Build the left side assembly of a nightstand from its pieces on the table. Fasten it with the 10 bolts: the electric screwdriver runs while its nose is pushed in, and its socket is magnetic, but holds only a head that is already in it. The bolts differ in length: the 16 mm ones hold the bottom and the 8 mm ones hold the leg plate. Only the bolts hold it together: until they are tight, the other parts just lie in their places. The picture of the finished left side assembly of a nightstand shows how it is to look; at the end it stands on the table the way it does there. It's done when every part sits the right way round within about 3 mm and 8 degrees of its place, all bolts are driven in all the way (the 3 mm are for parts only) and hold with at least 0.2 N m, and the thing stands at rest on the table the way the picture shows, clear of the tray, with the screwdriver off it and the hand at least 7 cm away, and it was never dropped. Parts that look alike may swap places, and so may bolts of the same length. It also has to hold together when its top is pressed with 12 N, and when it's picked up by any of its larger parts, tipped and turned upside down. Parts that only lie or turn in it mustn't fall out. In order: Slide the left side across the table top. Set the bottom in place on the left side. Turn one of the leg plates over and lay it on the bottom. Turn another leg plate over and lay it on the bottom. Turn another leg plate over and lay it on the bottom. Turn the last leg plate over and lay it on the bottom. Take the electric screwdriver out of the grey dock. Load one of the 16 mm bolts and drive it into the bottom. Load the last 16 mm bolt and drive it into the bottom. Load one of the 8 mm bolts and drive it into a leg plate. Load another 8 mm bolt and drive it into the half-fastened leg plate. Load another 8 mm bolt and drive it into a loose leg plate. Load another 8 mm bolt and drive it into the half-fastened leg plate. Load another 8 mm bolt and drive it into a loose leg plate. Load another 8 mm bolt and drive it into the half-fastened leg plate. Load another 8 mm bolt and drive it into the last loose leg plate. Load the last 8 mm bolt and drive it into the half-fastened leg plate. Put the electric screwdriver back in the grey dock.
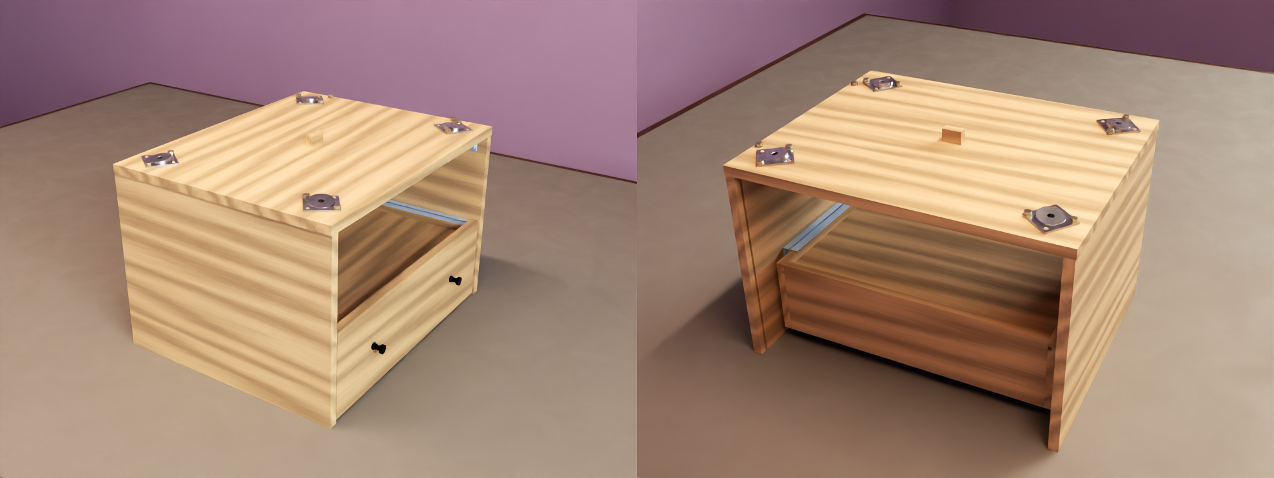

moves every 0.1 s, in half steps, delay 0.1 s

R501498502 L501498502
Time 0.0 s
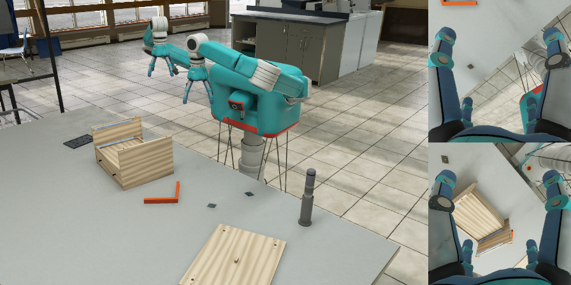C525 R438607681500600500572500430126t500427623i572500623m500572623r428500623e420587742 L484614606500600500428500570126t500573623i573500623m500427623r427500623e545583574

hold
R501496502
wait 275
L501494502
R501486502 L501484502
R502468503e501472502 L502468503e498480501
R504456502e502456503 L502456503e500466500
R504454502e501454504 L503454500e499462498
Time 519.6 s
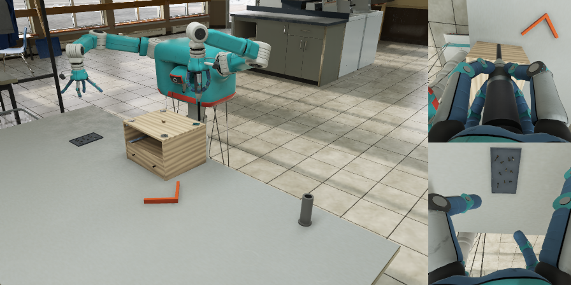C525 R333639697500600500492500600062t500462618i595500610m500538618r404500608e340585769 L484603599501600501512501401022t500516622i517500623m500481622r481500623e544576629

Li464503472m499534475r537503471
Li464503472m499534475r537503471
Li464503472m499534475r537503471
Li464503472m499534475r537503471
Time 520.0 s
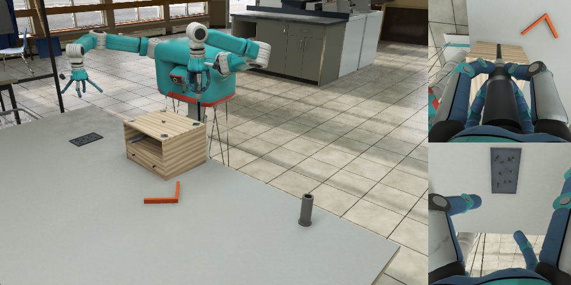C525 R333639697500600500492500600062t500462618i595500610m500538618r404500608e340585769 L484603599501600501512501401022t500516622i517500623m500481622r481500623e544576629

Li464503472m499534476r537503471
Li464503472m499534476r537503471
Li464503472m499534476r537503471
Li464503472m498534476r537503471
Li464503472m498534476r537503471
Li464503472m498534476r537503471
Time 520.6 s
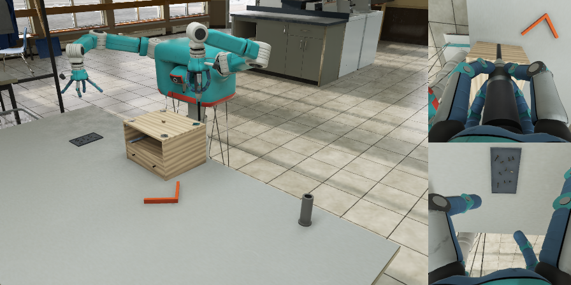C525 R333639697500600500492500600062t500462618i595500610m500538618r404500608e340585769 L484603599501600501512501401022t500516622i517500623m500481622r481500623e544576629

Li464503472m498534476r537503471
Li464503472m498534476r537503471
Li464503472m498534476r537503471
Li464503472m498534476r537503471
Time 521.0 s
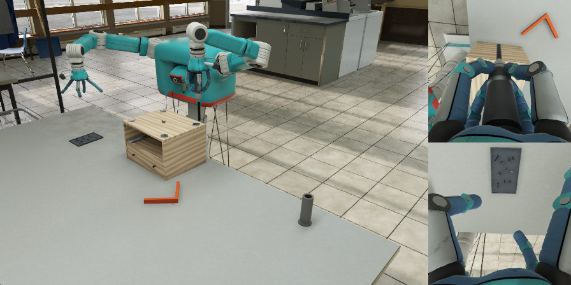C525 R333639697500600500492500600062t500462618i595500610m500538618r404500608e340585769 L484603599501600501512501401022t500516622i517500623m500481622r481500623e544576629

Li464503472m498534476r537503471
Li464503472m498534476r537503471
Li464503472m498534476r537503471
Li464503472m498534476r537503471
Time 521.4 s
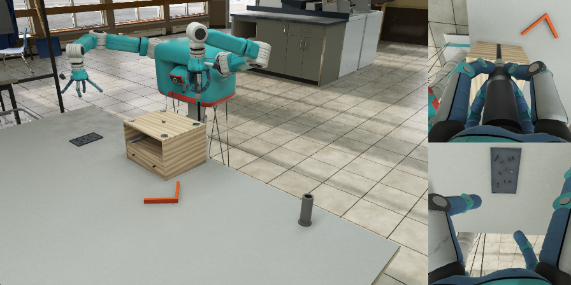C525 R333639697500600500492500600062t500462618i595500610m500538618r404500608e340585769 L484603599501600501512501401022t500516622i517500623m500481622r481500623e544576629

Li464503472m498534476r537503471
Li464503472m498534476r537503471
Li464503472m498533476r537503471
Li464503472m498533476r537503471
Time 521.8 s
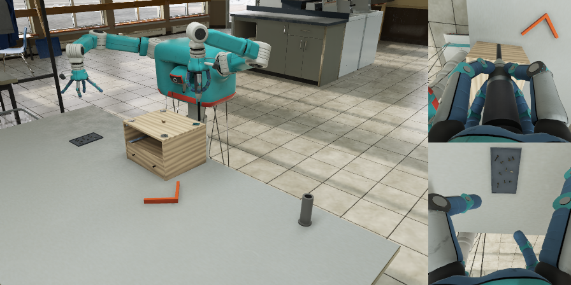C525 R333639697500600500492500600062t500462618i595500610m500538618r404500608e340585769 L484603599501600501512501401022t500516622i517500623m500481622r481500623e544576629

Li464503472m498533476r537503471
L501494502i464503472m498533476r537503471
Li464503472m498533476r537503471
Li464503472m498533476r537503471
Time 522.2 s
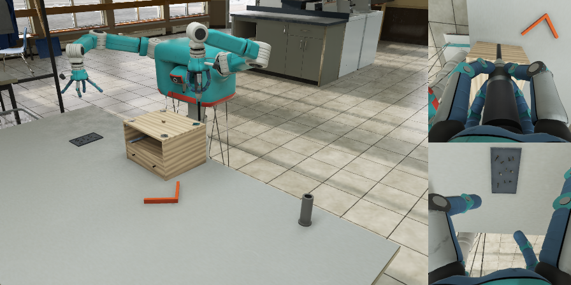C525 R334639697500600500492500600062t500462618i595500610m500538618r404500608e340585769 L484603599501600501512501401022t500516622i517500623m500481622r481500623e544576629

Li464503472m498533476r537503471
R501500502 Li464503472m498533476r537503471
R499508503500498500500 Li464503472m498533476r537503471
R498518504500492500500t500496505m500505505 Li464503472m498533476r537503471
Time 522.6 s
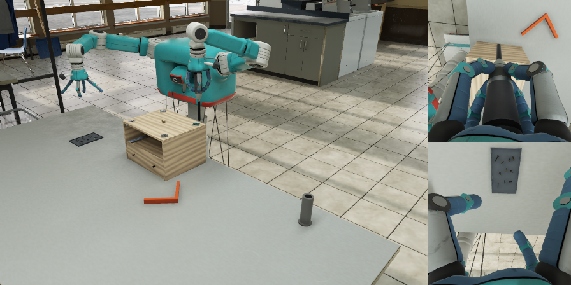C525 R333639696500600500492500600062t500462618i595500610m500538618r404500608e340585769 L484603599501600501512501401022t500516622i517500623m500481622r481500623e544576629

R498530504500480500500 Li464503472m498533476r537503471
R495540503500464500500t500494504m500506504 Li464503472m498533476r537503471
R493548504500446500500t500494501m500505501 Li464503472m498533476r537503470
R493552504500430500500t500493500m500507500 Li464503472m498533476r537503470
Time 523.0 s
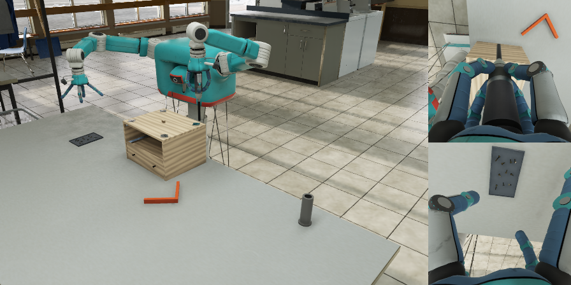C525 R333646697500600501477499597073t500457623i595500610m500544623r404500608e339588769 L484603599501600501512501401022t500516622i517500623m500481622r481500623e544576629

R495552503498420501500t500494500m500506500 Li464503472m498533476r537503470
R495552503498416501500t500494500m500506500 Li464503472m498533476r537503470
R495554503500414500500t500494500m500506500 Li464503472m498533476r537503470
R495554503500414500500t500494500m500506500 Li464503472m498533476r537503470
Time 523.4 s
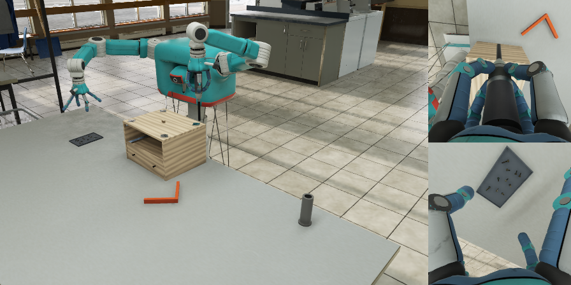C525 R331658697500600500428500569087t500449623i595500610m500550623r404500608e338595769 L484603599501600501512501401022t500516622i517500623m500481622r481500623e544576629

R495554503500418500500m500505500 Lt500475482i464503472m498533476r537503470
R497552502500426500500 Li464503472m498533476r537503470
R498548501500440500500 Li464503472m498533476r537503470
R498538501499458498500 Li464503472m498533476r537503470
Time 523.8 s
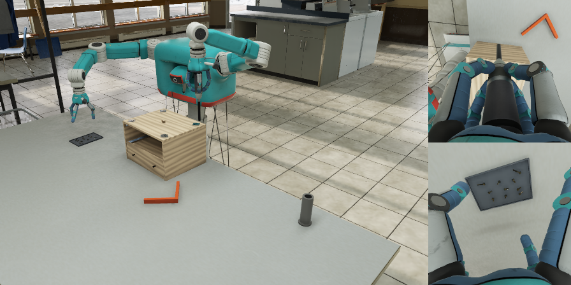C525 R330671698500600501401500515099t500444623i595500610m500556623r404500608e338602768 L484603599501600501512501401022t500516622i517500623m500481622r481500623e544576629

R499524503498476501500 Li464503472m498533476r537503470
R501514502498490501500 Li464503472m498533476r537503470
Li464503472m498533476r537503470
Li464503472m498533476r537503470
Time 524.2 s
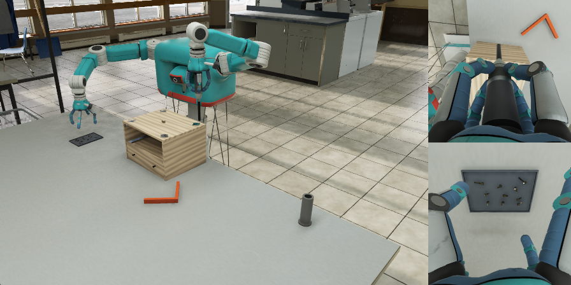C525 R330678698500600500400500494099t500444623i595500610m500557623r404500608e338606767 L484603599501600501512501401022t500516622i517500623m500481622r481500623e544576629

Li464503472m498533476r537503470
Li464503472m498533476r537503470
Li464503472m498533476r537503470
Li464503472m498533476r537503470
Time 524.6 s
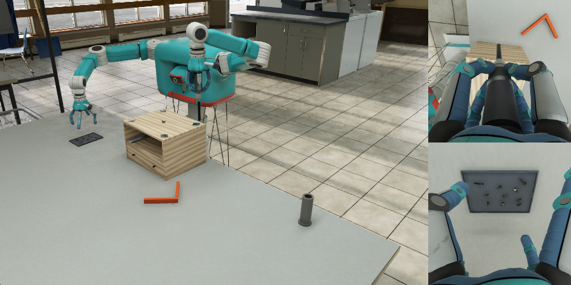C525 R330678697500600500400500494100t500444623i595500610m500557623r404500608e338606767 L484603599501600501512501401022t500516622i517500623m500481622r481500623e544576629

Li464503472m498533476r537503470
Li464503472m498533476r537503470
Li464503472m498533476r537503470
Li464503472m498533476r537503470
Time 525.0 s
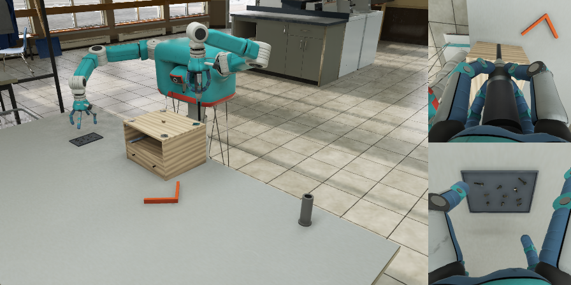C525 R330678697500600500400500494100t500444623i595500610m500557623r404500608e338606767 L484603599501600501512501401022t500516622i517500623m500481622r481500623e544576629

Li464503472m498533476r537503470
Li464503472m498533476r537503470
Li464503472m498533476r537503470
Li464503472m498533476r537503470
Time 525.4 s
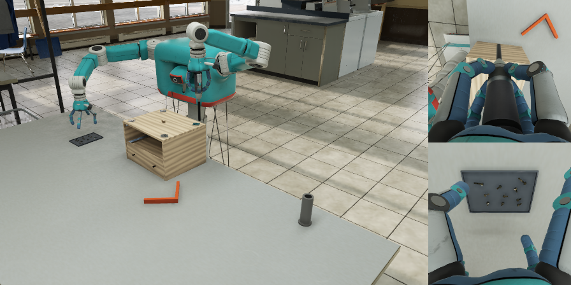C525 R330678697500600500400500494100t500444623i595500610m500557623r404500608e338606767 L484603599501600501512501401022t500516622i517500623m500481622r481500623e544576629

Li464503472m498533476r537503470
Li464503472m498533476r537503470
Li464503472m498533476r537503470
Li464503472m498533476r537503470
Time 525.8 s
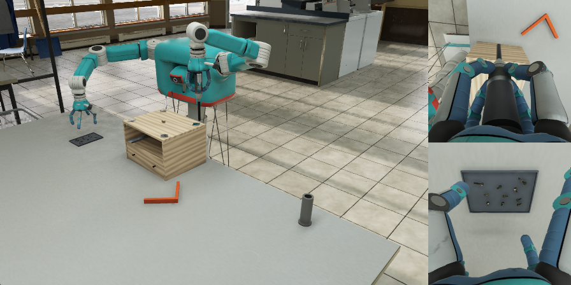C525 R330678697500600500400500494100t500444623i595500610m500557623r404500608e338606767 L484603599501600501512501401022t500516622i517500623m500481622r481500623e544576629

Li464503472m498533476r537503470
Li464503472m498533476r537503470
Li464503472m498533477r537503470
Li464503472m498533477r537503470
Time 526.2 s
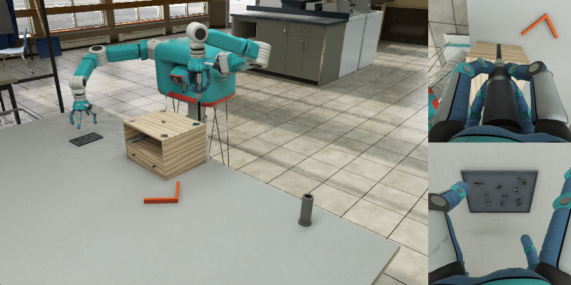C525 R330678697500600500400500494100t500444623i595500610m500557623r404500608e338606767 L484603599501600501512501401022t500516622i517500623m500481622r481500623e544576629

Li464503472m498533477r537503470
Li464503472m498533477r537503470
Li464503472m498533477r537503470
Li464504472m498533477r537503470
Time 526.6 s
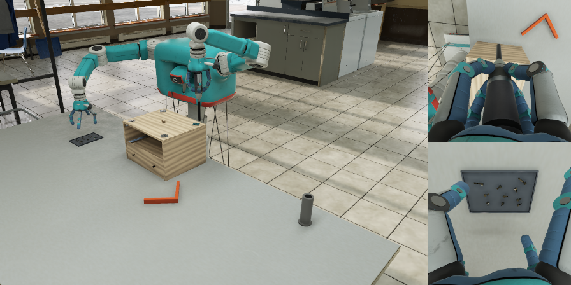C525 R330678697500600500400500494100t500444623i595500610m500557623r404500608e338606767 L484603599501600501512501401022t500516622i517500623m500481622r481500623e544576629

Li464504472m498533477r537503470
Li464504472m498533477r537503470
Li464504472m498533477r537503470
Li464504472m498533477r537503470
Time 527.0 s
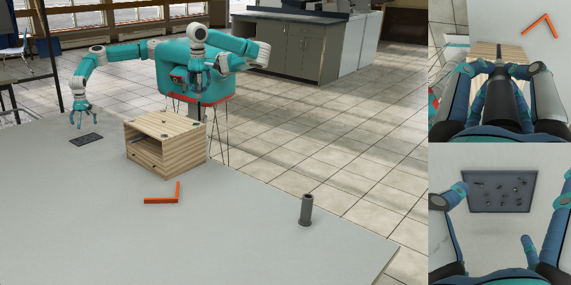C525 R330678697500600500400500494100t500444623i595500610m500557623r404500608e338606767 L484603599501600501512501401022t500516622i517500623m500481622r481500623e544576629

Li464504472m498533477r537503470
Li464504472m498533477r537503470
Li464504472m498533477r537503470
Li464504472m498533477r537503470
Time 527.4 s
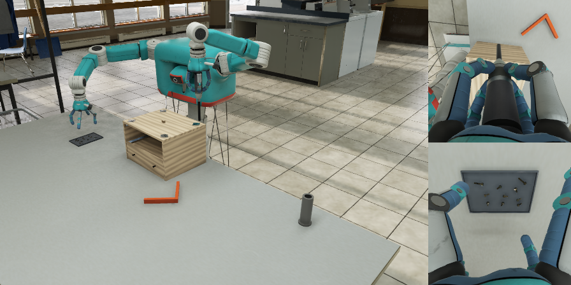C525 R330678697500600500400500494100t500444623i595500610m500557623r404500608e338606767 L484603599501600501512501401022t500516622i517500623m500481622r481500623e544576629

Li464504472m498533477r537503470
Li464504472m498533477r537503470
Li464504472m498533477r537503470
Li464504472m498533477r537504470
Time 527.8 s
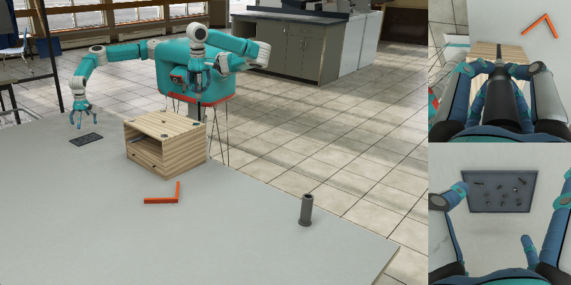C525 R330678697500600500400500494100t500444623i595500610m500557623r404500608e338606767 L484603599501600501512501401022t500516622i517500623m500481622r481500623e544576629

Li464504472m498533477r537504470
Li464504472m498533477r537504470
Li464504472m498533477r537504470
Li464504472m498533477r537504470
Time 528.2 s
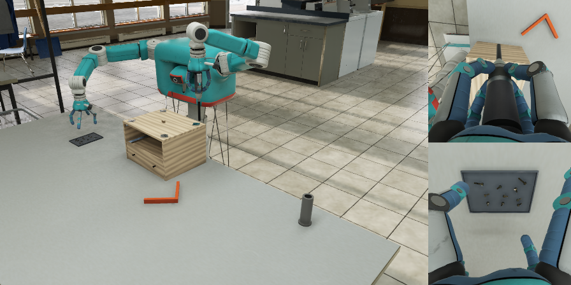C525 R330678697500600500400500494100t500444623i595500610m500557623r404500608e338606767 L484603599501600501512501401022t500516622i517500623m500481622r481500623e544576629

Li464504472m498533477r537504470
Li464504472m498533477r537504470
Li464504472m498533477r537504470
Li464504472m498533477r537504470
